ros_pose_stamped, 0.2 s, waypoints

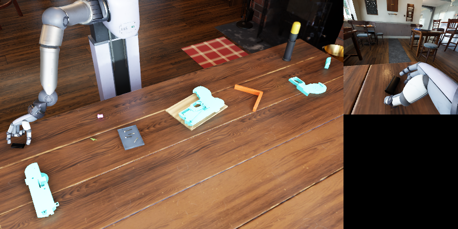R 430 -612 16, 59 -39 -71, -55 -83 0, 42, tips 13 2 104, 13 76 105, 5 37 63, -9 34 56. Base. Camera 1420 -515 884, -64 38 -67, 50 87 1
pose: {position: {x: 0.4299, y: -0.6123, z: 0.0162}, orientation: {x: 0.885, y: -0.267, z: 0.365, w: 0.110}}
gripper: {position: 0.0417}
thumb: {thumb_x: 0.0127, thumb_y: 0.0021, thumb_z: 0.1044}
index: {index_x: 0.0130, index_y: 0.0763, index_z: 0.1051}
middle: {middle_x: 0.0052, middle_y: 0.0367, middle_z: 0.0625}
ring: {ring_x: -0.0086, ring_y: 0.0337, ring_z: 0.0557}
base: {forward: 0.0000, left: 0.0000, turn_left: 0.000}

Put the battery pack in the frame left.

pose: {position: {x: 0.4295, y: -0.6127, z: 0.0141}, orientation: {x: 0.885, y: -0.267, z: 0.365, w: 0.110}}
gripper: {position: 0.0415}
thumb: {thumb_x: 0.0128, thumb_y: 0.0022, thumb_z: 0.1040}
index: {index_x: 0.0131, index_y: 0.0765, index_z: 0.1051}
middle: {middle_x: 0.0052, middle_y: 0.0367, middle_z: 0.0626}
ring: {ring_x: -0.0086, ring_y: 0.0336, ring_z: 0.0558}
base: {forward: 0.0000, left: -0.0002, turn_left: 0.000}
